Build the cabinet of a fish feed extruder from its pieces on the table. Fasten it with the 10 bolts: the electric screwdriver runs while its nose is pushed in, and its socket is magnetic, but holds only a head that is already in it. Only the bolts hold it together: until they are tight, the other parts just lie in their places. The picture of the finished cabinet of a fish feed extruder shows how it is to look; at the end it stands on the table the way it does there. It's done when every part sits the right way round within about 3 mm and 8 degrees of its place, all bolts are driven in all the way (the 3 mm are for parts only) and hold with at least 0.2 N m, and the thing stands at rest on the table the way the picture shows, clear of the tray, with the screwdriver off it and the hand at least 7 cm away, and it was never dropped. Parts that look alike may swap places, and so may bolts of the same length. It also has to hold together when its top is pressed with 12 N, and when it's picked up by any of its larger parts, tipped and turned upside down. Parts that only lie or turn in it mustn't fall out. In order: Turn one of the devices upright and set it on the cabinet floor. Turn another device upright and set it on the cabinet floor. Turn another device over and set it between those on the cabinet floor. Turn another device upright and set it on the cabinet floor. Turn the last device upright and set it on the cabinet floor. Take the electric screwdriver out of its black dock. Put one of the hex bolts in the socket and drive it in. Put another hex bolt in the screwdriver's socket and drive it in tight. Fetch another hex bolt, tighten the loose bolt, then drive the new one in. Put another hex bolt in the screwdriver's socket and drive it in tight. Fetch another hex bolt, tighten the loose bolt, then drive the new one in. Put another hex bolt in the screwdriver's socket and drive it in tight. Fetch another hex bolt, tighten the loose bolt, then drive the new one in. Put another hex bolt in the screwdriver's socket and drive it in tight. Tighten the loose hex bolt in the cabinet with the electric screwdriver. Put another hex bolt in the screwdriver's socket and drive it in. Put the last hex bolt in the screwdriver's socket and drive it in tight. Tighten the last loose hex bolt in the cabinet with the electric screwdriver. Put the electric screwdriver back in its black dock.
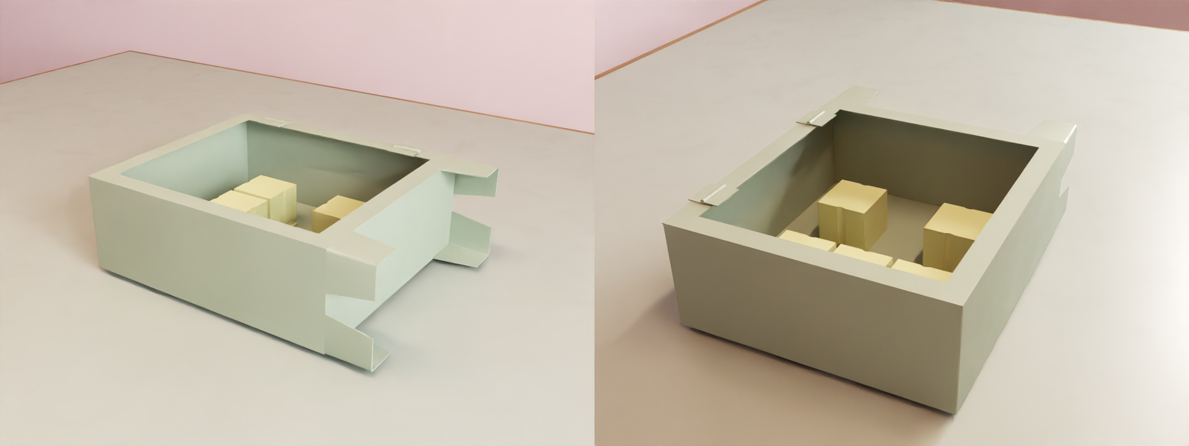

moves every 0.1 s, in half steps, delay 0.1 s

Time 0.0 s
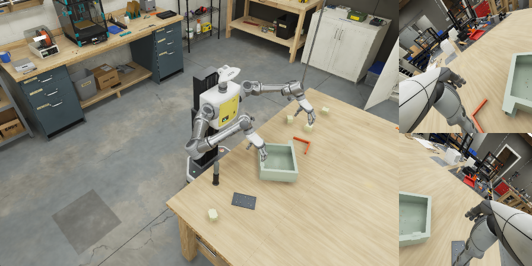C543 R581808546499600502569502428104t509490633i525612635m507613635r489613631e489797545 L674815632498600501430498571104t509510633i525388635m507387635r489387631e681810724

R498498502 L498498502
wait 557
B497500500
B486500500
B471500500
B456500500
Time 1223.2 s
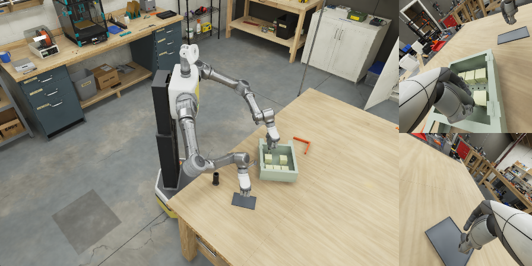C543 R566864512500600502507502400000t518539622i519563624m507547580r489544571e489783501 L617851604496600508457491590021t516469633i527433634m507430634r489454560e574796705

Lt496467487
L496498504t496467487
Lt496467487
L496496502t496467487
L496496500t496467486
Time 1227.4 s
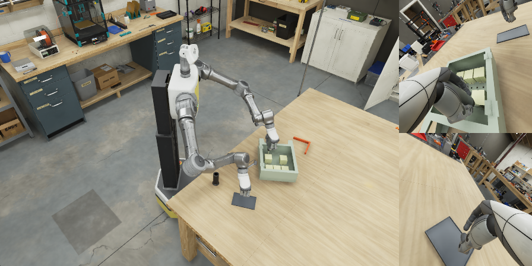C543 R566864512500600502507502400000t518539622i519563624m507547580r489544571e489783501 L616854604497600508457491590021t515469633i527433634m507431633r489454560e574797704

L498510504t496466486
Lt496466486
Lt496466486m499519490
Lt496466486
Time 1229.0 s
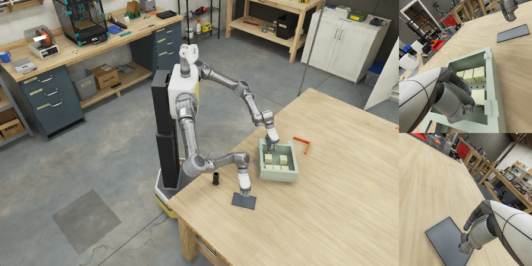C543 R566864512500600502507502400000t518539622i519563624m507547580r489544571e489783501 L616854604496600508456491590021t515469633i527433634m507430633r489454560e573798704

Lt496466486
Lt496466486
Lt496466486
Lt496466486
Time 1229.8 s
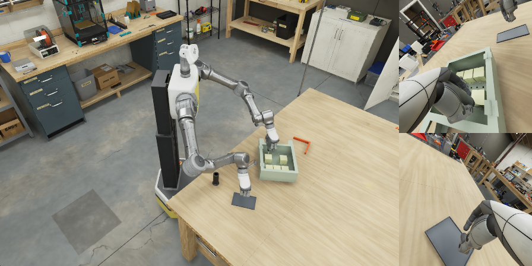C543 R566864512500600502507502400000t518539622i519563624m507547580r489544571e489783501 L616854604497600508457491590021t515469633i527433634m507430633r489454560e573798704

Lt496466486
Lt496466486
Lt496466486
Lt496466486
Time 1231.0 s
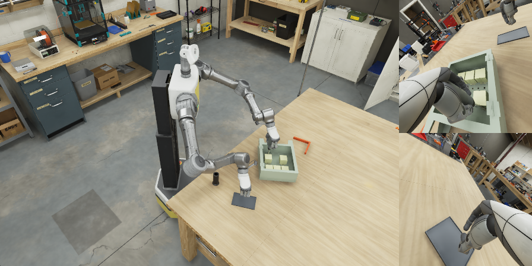C543 R566864512500600502507502400000t518539622i519563624m507547580r489544571e489783501 L617849604496600508457491590021t516469633i527433634m507430634r489454560e574796705

L498428502t496466486
R498498502 L498434492t496466486e515458487
L497452470t496466486
L494472452t496466486
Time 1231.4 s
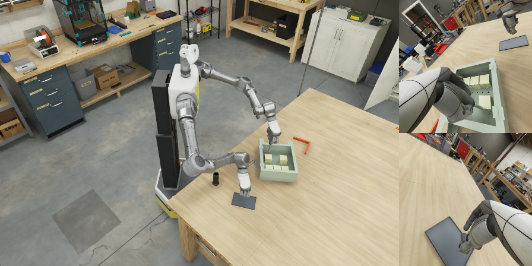C543 R566864512500600502507502400000t518539622i519563624m507547580r489544571e489783501 L617836603496600508457491590021t516469633i527433634m507430634r489454560e577789706

L491490438t496466486
L490504440t496466486
L492520456t496466486
L495534476t496466486
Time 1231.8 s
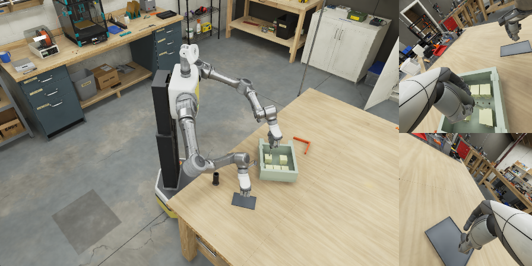C543 R566864512500600502507502400000t518539622i519563624m507547580r489544571e489783501 L615836590496600509457490590021t516468633i527433634m507430634r489454560e576786694

L496546494t496466486
L496546502t496466486
L496536504t496466486
L496522502t496466486
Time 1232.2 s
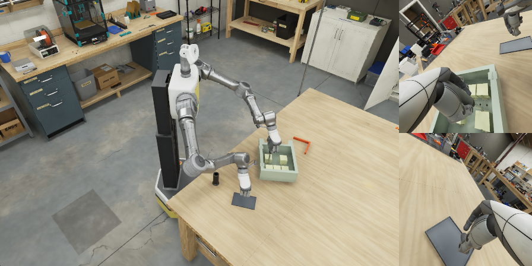C543 R566864512500600502507502400000t518539622i519563624m507547580r489544571e489783501 L615845588496600509457491590021t516468633i527433634m507430634r489454560e574791690

Lt496466486
Lt496466486
L498496504t496466486
Lt496466486
Lt496466486
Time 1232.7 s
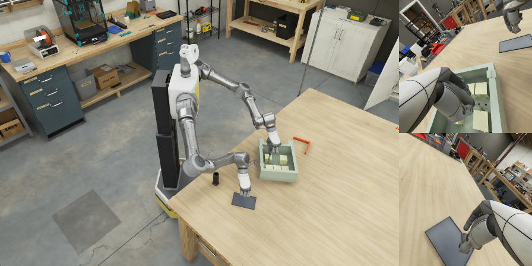C543 R566864512500600502507502400000t518539622i519563624m507547580r489544571e489783501 L615848588496600508457491590021t516468633i527433634m507430634r489454560e573793690

Lt496466486
Lt496466486
Lt496466486
Lt496466486
Lt496466486
Lt496466486
Lt496466486
Lt496466486
Lt496466486
Lt496466486
Lt496466486
Lt496466486
Lt496466486
Lt496466486
Lt496466486
Lt496466486
Lt496466486
Lt496466486i498511497
Lt496466486
Lt496466486
Lt496466486i497510496
Lt496466486
Lt496466486
Lt496466486
Lt496466486
Lt496466486
Lt496466486
Lt496466486
Lt496466486
Lt496466486
Lt496466486
Lt496466486
Lt496466486
Lt496466486
Lt496466486
Lt496466486
Lt496466486
Lt497466486
Lt497466486
Lt497466486
Lt497466486
Lt497466486
Lt497466486
Lt497466486
Lt497466486
Lt497466486
Lt497466486
Lt497466486
Lt497466486
L498500504t497466486
L498508508t497466486
L498514510t497466486
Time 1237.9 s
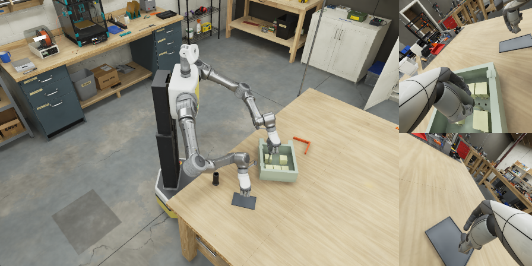C543 R566864512500600502507502400000t518539622i519563624m507547580r489544571e489783501 L615848588496600508457491590021t516468633i527433634m508430634r489454560e573793690

L498514506t497466486
L500510502t497466486
L498508502t497466486i498510497
L498506502t497466486
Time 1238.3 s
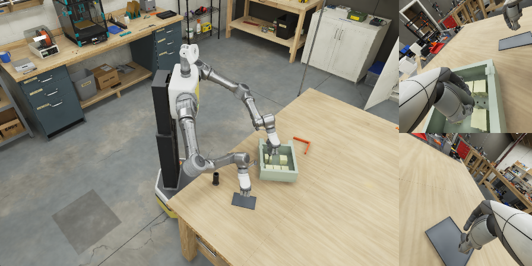C543 R566864512500600502507502400000t518539622i519563624m507547580r489544571e489783501 L615851589496600508457491590021t516468633i527433634m508430634r489454560e572795690

L496506502t497466486
L496510502t497466486
L498510502t497466486
L498508502t497466486
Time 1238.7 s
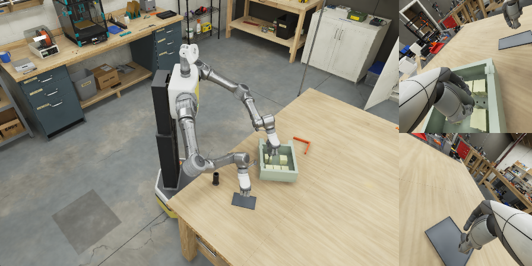C543 R566864512500600502507502400000t518539622i519563624m507547580r489544571e489783501 L615852589497600508457491590021t516469633i527433634m508430633r489454560e572795690

L498508504t497466486
Lt497466486
L502508504t497466486
Lt497465485
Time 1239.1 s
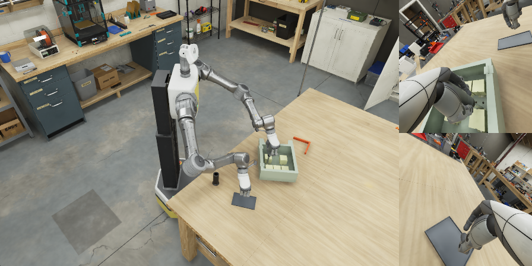C543 R565864512500600502507502400000t518539622i519563624m507547580r489544571e489783501 L614853589496600508457491590021t515469633i527433634m508431633r489454560e572795690

L498510502t497465485
Lt497465486
Lt497465486
L496506502t497465485
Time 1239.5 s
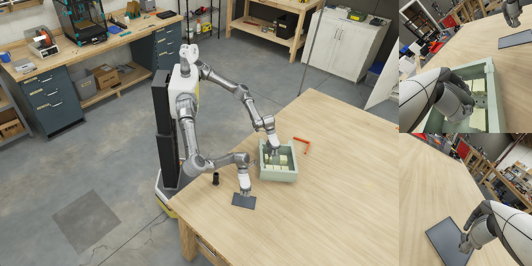C543 R566864512500600502507502400000t518539622i519563624m507547580r489544571e489783501 L615854589496600509457491590021t515469633i527433634m508431633r489454560e572796689

L496508502t497465485
Lt497465485
Lt498465485
L498508502t498465485
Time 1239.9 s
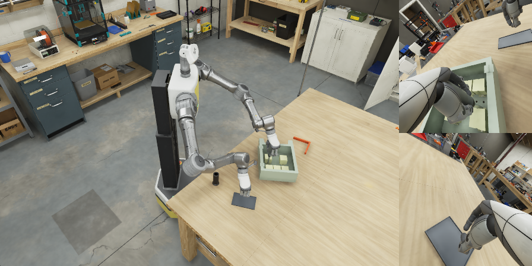C543 R566864512500600502507502400000t518539622i519563624m507547580r489544571e489783501 L615854589496600509457491590021t515469633i527433634m508431633r489454560e572796689

L498510502t498465485
Lt498465485
L496510502t498465485
Lt498465485
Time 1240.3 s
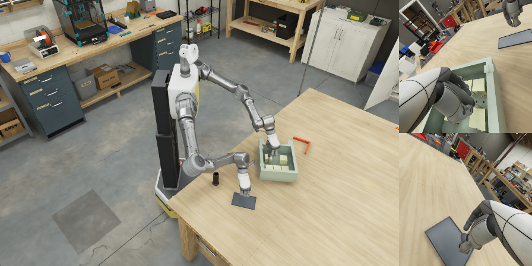C543 R566864512500600502507502400000t518539622i519563624m507547580r489544571e489783501 L615854589496600509457491590021t515469633i527433634m508431633r489454560e571796689

Lt498465485
Lt498465485
Lt498465485
Lt498465485
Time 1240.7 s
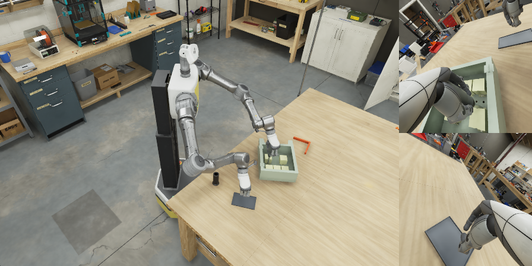C543 R566864512500600502507502400000t518539622i519563624m507547580r489544571e489783501 L615854589496600509456491589021t515469633i527433634m507431633r489454560e571796689

Lt498465485
Lt498465485
Lt498465485
Lt498465485
Lt498465485
Lt498465485
Lt498465485
Lt498465485
Lt498465485
Lt498465485
Lt498465485
Lt498465485m498518491
Lt498465485
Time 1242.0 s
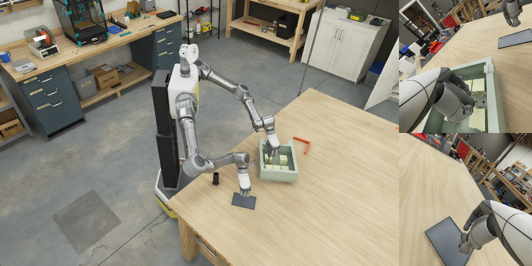C543 R566864512500600502507502400000t518539622i519563624m507547580r489544571e489783501 L615854589497600509457491590021t515469633i527433634m507431633r489454560e571796689

Lt498465485
Lt498465485
Lt498465485
Lt498465485
Lt498465485
Lt498465485
Lt498465485
Lt498465485
Lt498465485
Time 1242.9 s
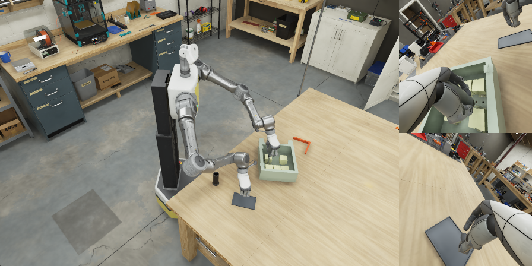C543 R566864512500600502507502400000t518539622i519563624m507547580r489544571e489783501 L615854589496600509457491590021t515469633i527433634m506431633r489454560e571796689

Lt498465485
Lt498465485
Lt498465485
Lt498465485
Lt498465485
Lt498465485
Lt498465485
Lt498465485
Lt497465485
Lt497465485
Lt497465485
Lt497465485
Lt497465485
Lt497465485
Lt497465485
Lt497465485
Lt497465485
Lt497465485
Lt497465485
Lt497465485
Lt497465485m500517492
Lt497465485
Lt497465485
Lt497465485i497510497
Lt497465485
Lt497465485
Lt497465485
Lt497465485
Lt496465485
Lt496465485
Lt496465485
Lt496465485
Lt496465485i498511496
Lt496465485
Lt496465485
Lt496465485i498510497
Lt496465485
Lt496465485
Lt496465485
Lt496465485
Lt496465485
Lt496465485
Lt496465485
Lt496465485
Lt496465485
Lt496465485
Lt496465485
Lt496465485
Lt495465485
L498508502t495465485
L498504502t495465485
L498498502t495465485
L498488502t495465484i497510496e506490498
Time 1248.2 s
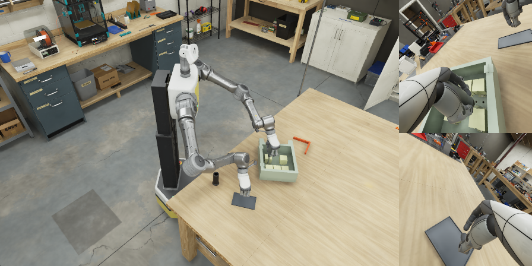C543 R566864512500600502507502400000t518539622i519563624m507547580r489544571e489783501 L615854589496600509457490590021t515469633i527433634m506431633r489454560e571796689

L498476502t495465484
L498458500t495465485
L496438498t495465485i497511496m500517492
L494426500t495465485
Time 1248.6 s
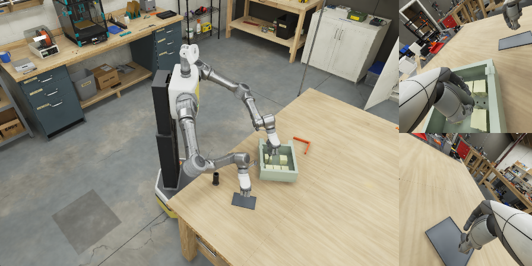C543 R566864512500600502507502400000t518539622i519563624m507547580r489544571e489783501 L615850589496600509457491590021t516468633i526433634m506430633r489454560e573793690

L494416500t495465485i498512496
L496404500t495465485
L498398502t495465485
L500392504t495465485i497511496e518436497
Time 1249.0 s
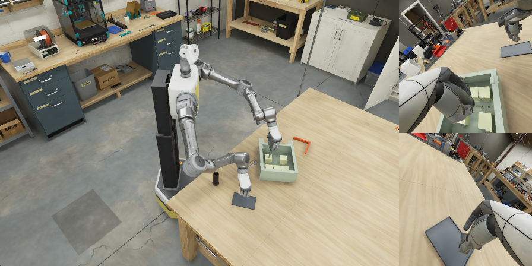C543 R566864512500600502507502400000t518539622i519563624m507547580r489544571e489783501 L614834588497600508457491590021t516469633i527433634m507430633r489454560e576786691

L500392504t495465485
L500400502t495465485
L498416500t495465485
L498442500t495465485
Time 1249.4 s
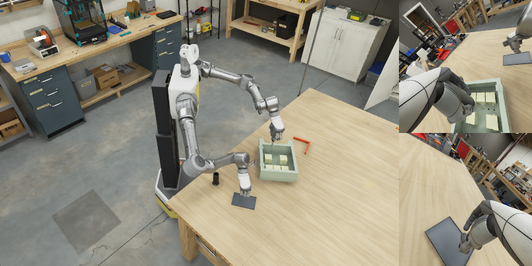C543 R566864512500600502507502400000t518539622i519563624m507547580r489544571e489783501 L615813588496600508457491590021t516468633i527433634m507430633r489454560e579774692

L498462502t495465485
L498480502t495465485
Lt494465485
Lt494465485
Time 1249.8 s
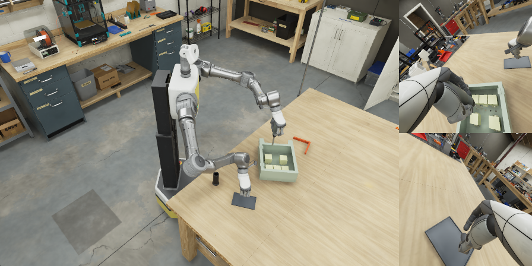C543 R566864512500600502507502400000t518539622i519563624m507547580r489544571e489783501 L615805588496600508457491590021t516468633i527433634m507430633r489454560e580769691

Lt494465485
Lt494465485
Lt494465485
Lt494465485
Lt494465485 B494496492
Lt494465485 B483489478
Lt494465485 B471481461
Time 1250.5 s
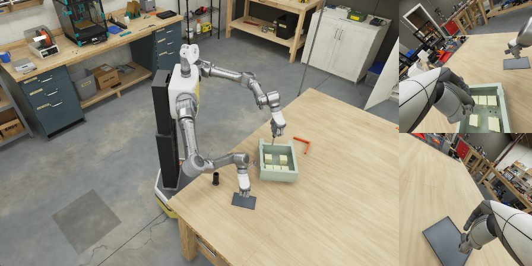C543 R563864510500600502506502400000t518539622i519563624m507547580r489544571e487783501 L613805586496600508458491590021t516469633i526433634m507430633r489454560e580769689

Lt494465485 B460475447
Lt494465485 B452470437
Lt494465485 B448468433
Lt494465485 B449469434
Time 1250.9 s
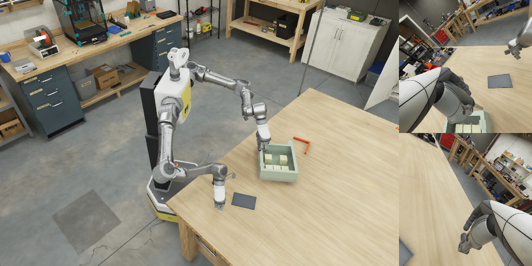C543 R527864490500600502493502400000t518539622i519563624m507547580r489544571e449782490 L586805557497600509470491595021t516468633i526433634m507430633r489454560e567769664

L506498510500500500500t494465485 B454472440
Lt494465485 B463477450
Lt494465485 B474483465
Lt494465485 B487491482
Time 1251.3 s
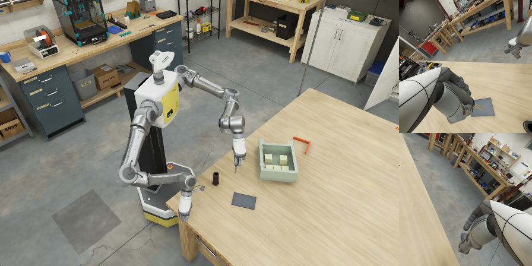C543 R473864470501600502475502403000t518539622i519563624m507547580r489544571e402783485 L544804526500600510488490599021t516468633i526433634m507430633r489454560e548769637

Lt494465485
Lt494465485
Lt494465485
Lt494465485
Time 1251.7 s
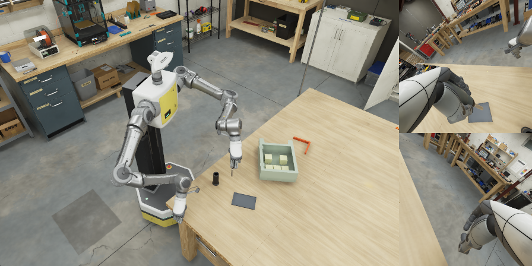C543 R470864469501600502473502404000t518539622i519563624m507547580r489544571e393783485 L542805523499600509490490599021t516468633i526433634m507430633r489454560e543769632

Lt494465485
Lt493465485
Lt493465485
Lt493465485
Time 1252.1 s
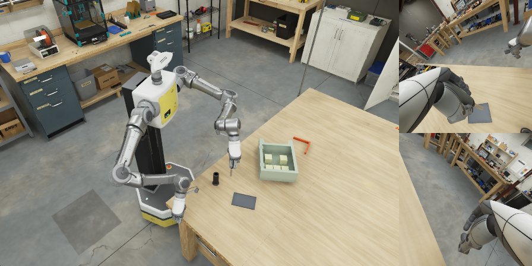C543 R468864469501600502473502404000t518539622i519563624m507547580r489544571e393783485 L540805523500600509490491599021t516468633i526433634m507430633r489454560e543769631

Lt493465485
Lt493465485
Lt493465485
Lt493465485
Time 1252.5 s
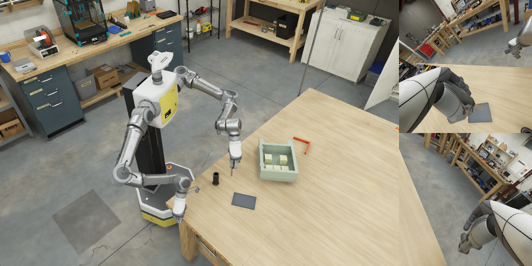C543 R469864469501600502473502404000t518539622i519563624m507547580r489544571e393783485 L541805523499600509490491599021t516468633i526433634m507430633r489454560e543769632

Lt493465485
Lt493465485
Lt493465485
Lt493465485
Lt493465485
Lt493465485
Lt493465485
Lt493465485
Lt493465485
Lt493465485
Lt493465485
L498496504t493465485
L494500510500498500500t493465485
L487504515502496500500t493465485
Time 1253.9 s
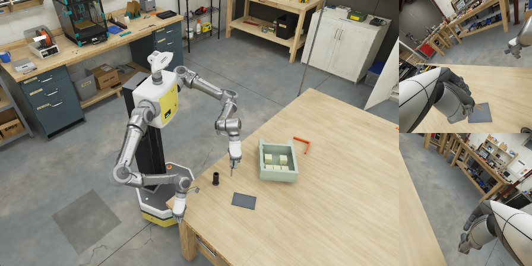C543 R469864469501600502473502404000t518539622i519563624m507547580r489544571e393783485 L541805523499600509490491599021t516468633i526433634m507430633r489454560e543769632

L477512527504494498500t493465485
L466522537506490498500t493465485
L452534552504484498500t492465485
L443540562504480500500t492465485
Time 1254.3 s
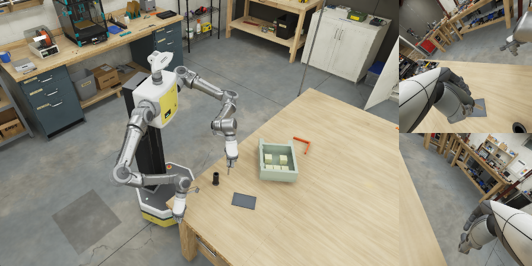C543 R469864469501600502473502404000t518539622i519563624m507547580r489544571e393783485 L537808528500599512486488598021t516468633i526433634m507430633r489454560e545772635

L443544570502476500500t492465485
L447544568498474500500t492465485
L453542560496476500500t492465485
L462536550498480500500t492465485
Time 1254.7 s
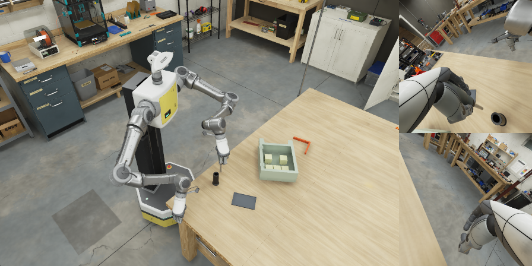C543 R469864469501600502473502404000t518539622i519563624m507547580r489544571e393783485 L525819542498599511467489594021t516468633i526433634m507430633r489454560e547782643

L473528535498486502500t492465484
L483518521498490502500t492465484
L494510512t492465485
Lt492466485
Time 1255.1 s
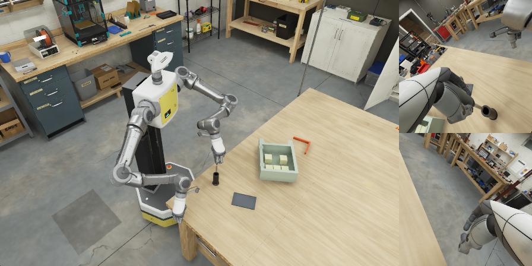C543 R469864469501600502473502404000t518539622i519563624m507547580r489544571e393783485 L520824547497600508458491590021t516468633i526433634m507430633r489454560e546790648

Lt492466485
Lt492465485
Lt492465485
Lt492465485
Lt492466485
L498496502t492466485
Lt492465485
Lt492465485
Lt492465485
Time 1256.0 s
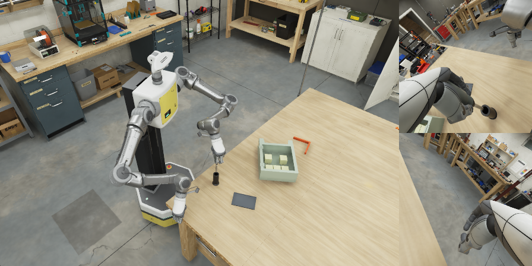C543 R469864469501600502473502404000t518539622i519563624m507547580r489544571e393783485 L520825547496600509458491590021t516468633i526433634m507430633r489454560e546791648

Lt492466485
Lt492466485
Lt492465485
Lt492465485
Lt492465485
Lt492465484
Lt492465484
Lt492466485
Lt492466485
Lt492465485
Lt492465485
Lt492465485
Lt492466485
Lt492466485
Lt492465485
Lt492465485
Lt492465485
Lt492465485
L498504504t492465485
L498512506t492465485
L496522506t492465485
L496530506t492465485
L496536504t492465485e494516504
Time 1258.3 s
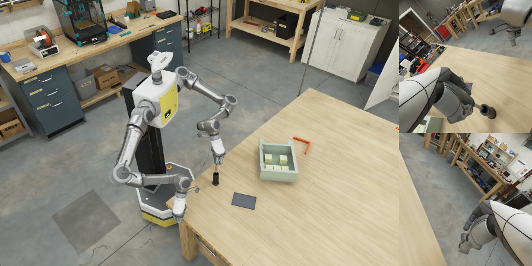C543 R469864469501600502473502404000t518539622i519563624m507547580r489544571e393783485 L520827548496600509459491590021t516468633i526433634m507430633r489454560e545793649

L496538504t492465485
L498544502t492465485
L498554502t492466485
L500558502t492465485
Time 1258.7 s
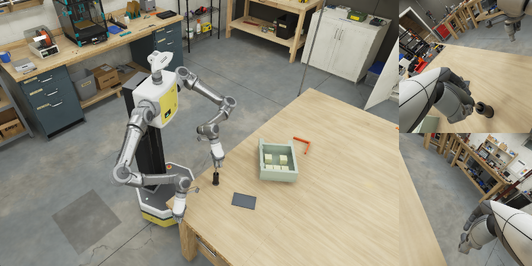C543 R469864469501600502473502404000t518539622i519563624m507547580r489544571e393783485 L519836548496600509458490590021t516468633i526433634m507430633r489454560e544797650

L498560504t492465485
L498550502t492465485
L498538504t492466485
L500524504t492466485
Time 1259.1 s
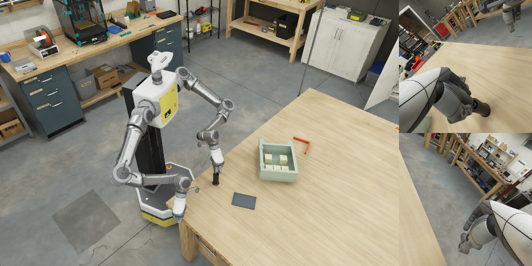C543 R469864469501600502473502404000t518539622i519563624m507547580r489544571e393783485 L519849548496600509459490590021t516468633i526433634m507430633r489454560e540804652

L502514504t492465485
L500508502t492465485
L500504502t492465485
L498502504t492466485
